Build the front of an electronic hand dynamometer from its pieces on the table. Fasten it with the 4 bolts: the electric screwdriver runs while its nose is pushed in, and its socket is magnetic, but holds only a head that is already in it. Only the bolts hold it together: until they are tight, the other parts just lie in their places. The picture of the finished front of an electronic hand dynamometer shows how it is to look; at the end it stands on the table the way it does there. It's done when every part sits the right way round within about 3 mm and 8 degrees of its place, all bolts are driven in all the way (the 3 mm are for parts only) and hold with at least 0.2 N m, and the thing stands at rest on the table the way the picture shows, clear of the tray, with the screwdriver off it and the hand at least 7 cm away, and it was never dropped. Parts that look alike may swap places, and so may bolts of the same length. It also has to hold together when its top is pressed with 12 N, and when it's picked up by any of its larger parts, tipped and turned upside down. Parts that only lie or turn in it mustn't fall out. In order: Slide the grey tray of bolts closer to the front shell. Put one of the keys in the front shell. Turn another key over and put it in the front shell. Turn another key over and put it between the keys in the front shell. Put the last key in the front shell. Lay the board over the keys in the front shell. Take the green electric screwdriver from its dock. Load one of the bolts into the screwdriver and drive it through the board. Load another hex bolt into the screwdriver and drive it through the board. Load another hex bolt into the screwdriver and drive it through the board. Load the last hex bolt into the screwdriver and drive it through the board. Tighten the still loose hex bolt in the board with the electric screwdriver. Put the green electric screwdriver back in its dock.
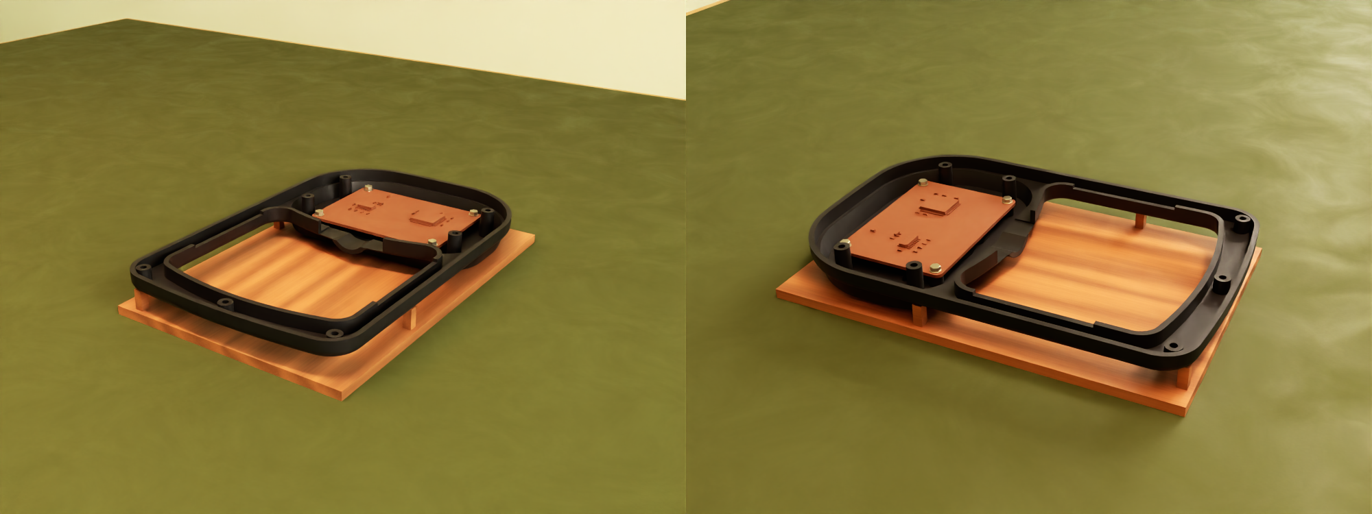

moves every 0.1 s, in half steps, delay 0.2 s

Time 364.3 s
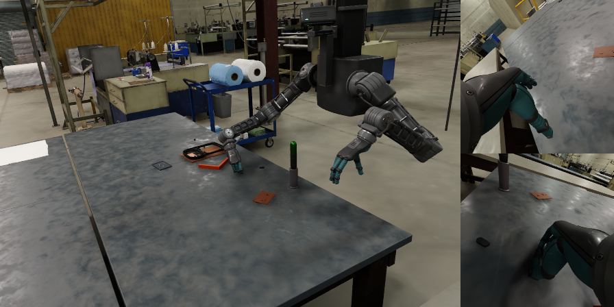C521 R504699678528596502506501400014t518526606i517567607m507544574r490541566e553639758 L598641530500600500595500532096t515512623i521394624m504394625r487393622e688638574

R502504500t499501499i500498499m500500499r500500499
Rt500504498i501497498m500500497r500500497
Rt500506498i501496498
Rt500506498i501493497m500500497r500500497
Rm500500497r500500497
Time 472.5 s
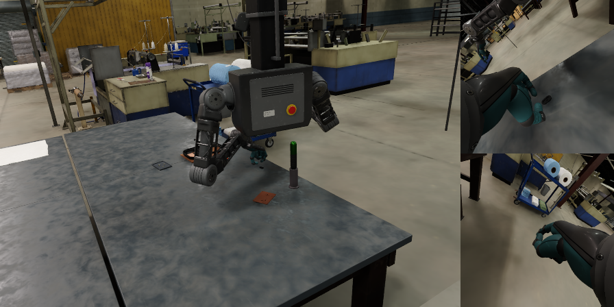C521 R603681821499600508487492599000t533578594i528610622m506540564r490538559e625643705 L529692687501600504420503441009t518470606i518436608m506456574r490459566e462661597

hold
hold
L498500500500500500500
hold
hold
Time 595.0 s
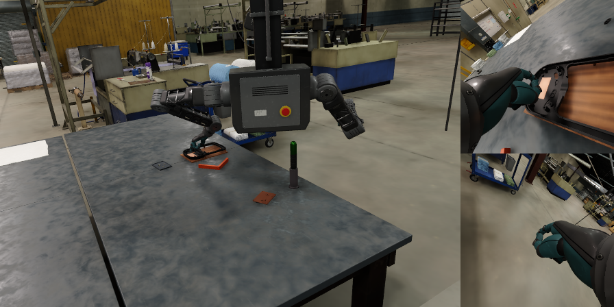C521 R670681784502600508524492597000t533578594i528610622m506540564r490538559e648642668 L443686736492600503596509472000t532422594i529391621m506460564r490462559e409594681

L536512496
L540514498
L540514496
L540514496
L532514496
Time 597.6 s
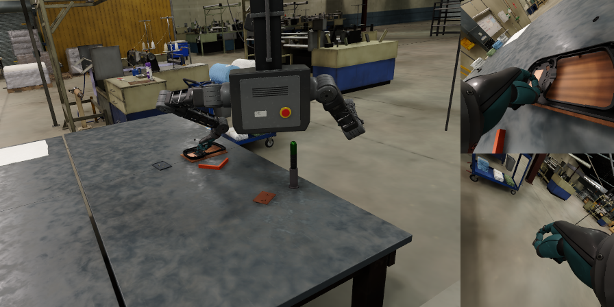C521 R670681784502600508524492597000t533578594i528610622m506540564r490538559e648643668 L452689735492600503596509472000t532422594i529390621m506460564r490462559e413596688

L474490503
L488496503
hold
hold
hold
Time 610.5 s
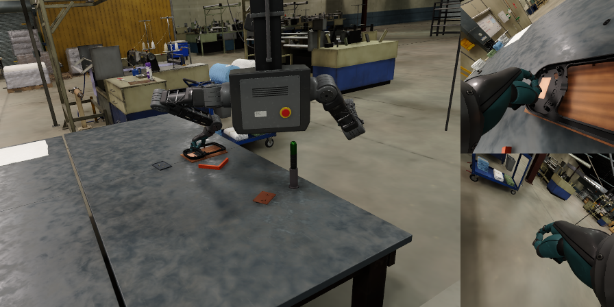C521 R670681784502600508524492597000t533578594i528610622m506540564r490538559e648643668 L443685736492600503596508472000t532422594i529390621m506460564r490462559e408593681

hold
L500498500
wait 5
Li499500500
Lt500508510i497500501m500500501
Lt497527524i493502502m500499504r500500501
Lt490563531i492505503m500498507r500499504
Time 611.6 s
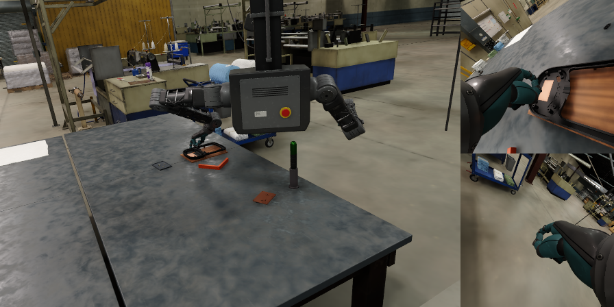C521 R670681784502600508524492597000t533578594i528610622m506540564r490538559e648643668 L443682735492600503596509472000t532422594i529390621m506460564r490462559e408592680

Lt486570521i493504502m501499506r500498506
Lt487555506i493503501m501498505r500498506
Lt492532496i495501500m500498504
Lt496517496
hold
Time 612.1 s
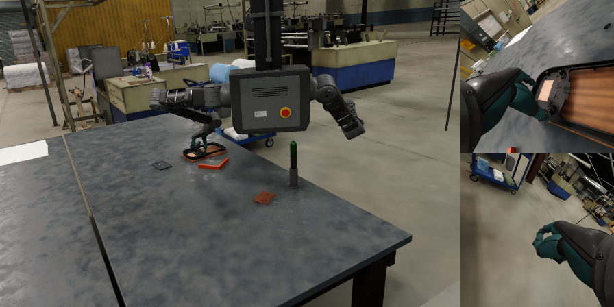C521 R670681784502600508524492597000t533578594i528610622m506540564r490538559e648643668 L443682735492600503596509472054t519495627i518394624m506458571r490461565e408592680

hold
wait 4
L502500502
hold
hold
hold
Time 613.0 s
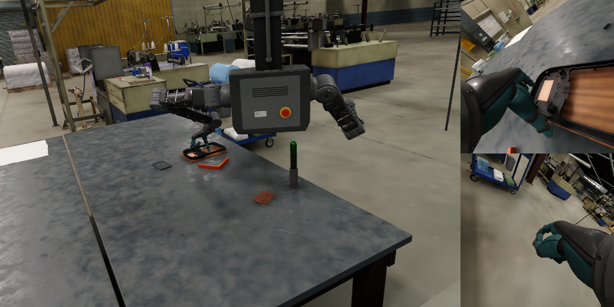C521 R670681784502600508524492597000t533578594i528610622m506540564r490538559e648643668 L443682736492600503596509472072t516512623i515394624m506456574r490460566e408592680

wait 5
B500500498
B500500492
B500500481
B500500468
B500500457
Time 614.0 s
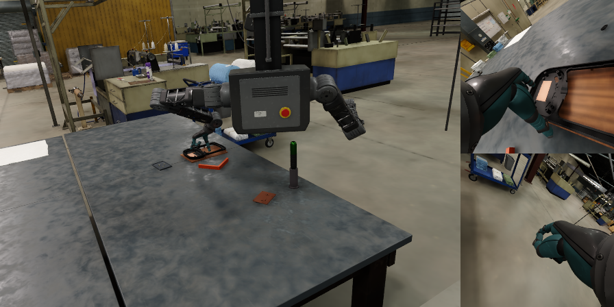C521 R672681782502600508525492596000t533578594i528610622m506540564r490538559e648643667 L445682737492600503595509471072t516512623i515394624m506456574r490460566e408592681

B500500447
B500500439
B500500431
B500500425
B500500421
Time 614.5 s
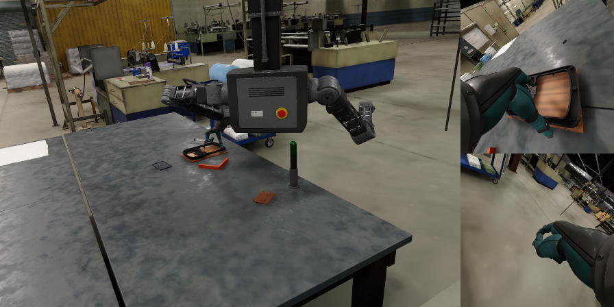C521 R698681756503600508542492590000t533578594i528610622m506540564r490538559e653643649 L466682753493600504588509454072t516512623i515394624m506456574r490460566e419592702

B500500419
B500500419
B500500420
B500500423
B500500428
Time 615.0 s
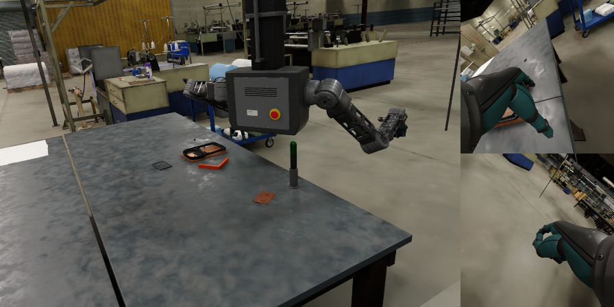C521 R728681705505600507566492574000t533578594i528610622m506540564r490538559e655643616 L505682769494600506572508431072t516512623i515394624m506456574r490460566e444592733

B500500435
B500500443
B500500452
B500500463
B500500474
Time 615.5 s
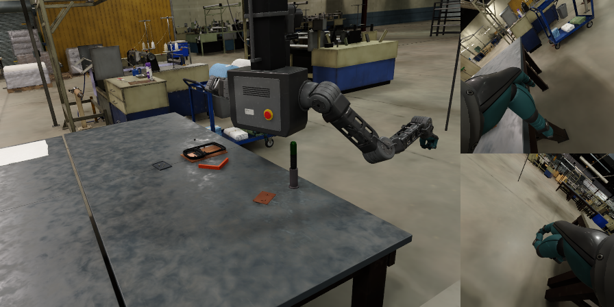C521 R741681658507600505582491556000t533578594i528610622m506540564r490538559e648643588 L540682773496600507553509416072t516512623i515394624m506456574r490460566e474592754

B500500486
hold
hold
hold
hold
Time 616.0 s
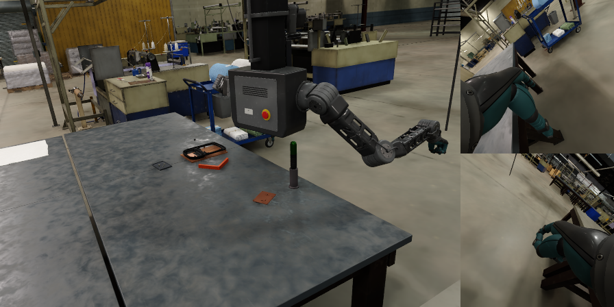C521 R743681645507600505586492551000t533578594i528610622m506540564r490538559e644643579 L549682772496600508547509412072t516512623i515394624m506456574r490460566e485592759

hold
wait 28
Lt500499500i500501500
L486500505500496500500t500489501i500511502
L465502514500492500500t500486501i500512501
L439504525500486498500t500487498i500515496
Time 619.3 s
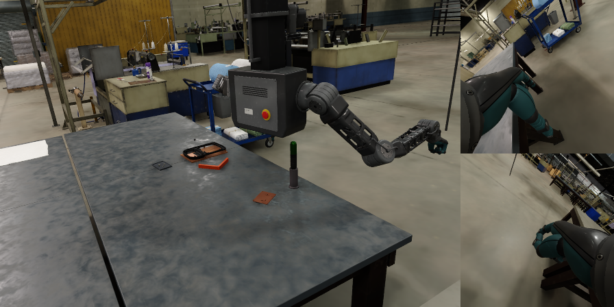C521 R743681645507600504586492551000t533578594i528610622m506540564r490538559e644643579 L549682773496600508547509412070t516511623i515396624m506456574r490460566e484592759

L416506532498480498500t499489492i499512490
L404506536498476498500t500487484i501513483
L400504537500474498500t500490485i501511487
L400506539500474500500t501489490i501510493
L400510539498474500500t501489496i501510498
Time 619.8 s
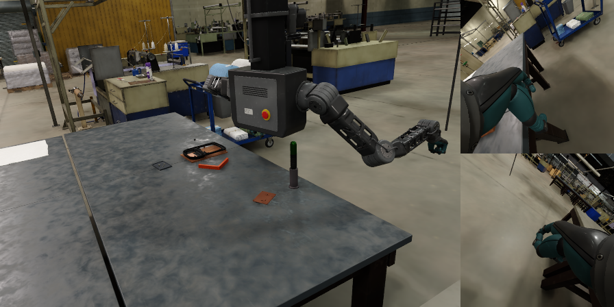C521 R743681645507600504586492551000t533578594i528610622m506540564r490538559e644643579 L530683780497600506561507421034t516487613i516421611m506456574r490460566e471591754

L402510541498474498500t501489499i501511500
L402510543500476498500t501491500i501505500
L398510541500476498500i501504500
L396510539500474498500t500501500i500501499
L396508539500474500500t500502499i501508498m500500499r500499498
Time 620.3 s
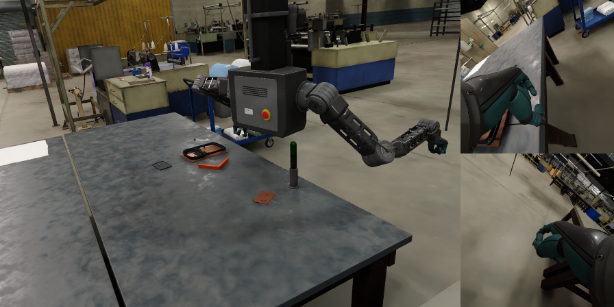C521 R743681645507600504586492551000t533578594i528610622m506540564r490538559e644643579 L504685791497600504578505437012t517472607i518434608m506456574r490460566e456589745

L400508541498474500500t500494496i502513495m500500497r500500497e473500475
L402506541498476498500t501485493i503517491m500500497r500500497
L404504542500476498500i502510495m500500497r500500497
L400504539500474500500t500504503i497489505m500500503r500500503
L400508539500474498500t500507504i498487507
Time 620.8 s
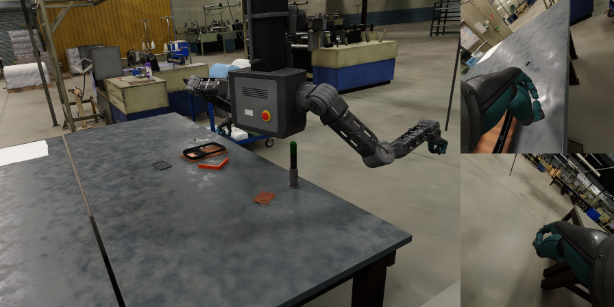C521 R743681645507600504586492551000t533578594i528610622m506540564r490538559e645644579 L477687801498600502590503457000t518463602i521450601m506456571r490460563e448588738

L398508537500474498500t500508504i497489505r500500503
L398510537500476498500
L400510539498476500500i499499500
L402510541498474500500
L404508540500476498500
